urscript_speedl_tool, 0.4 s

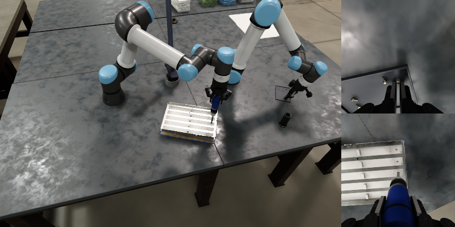R 241 846 854, -1 100 -1, 96 0 -28, 38. L 773 1046 1093, -25 96 16, -54 0 -84, 5. Camera 1076, 0 74 67, 100 0 0

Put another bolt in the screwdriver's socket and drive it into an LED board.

speedl(in_tool([0.001, 0.000, 0.006, 0.00, 0.00, 0.00]), a=5) # right
rq_move(254) # right
speedl(in_tool([0.000, -0.001, -0.001, 0.00, 0.00, 0.00]), a=5) # left
rq_move(255) # left
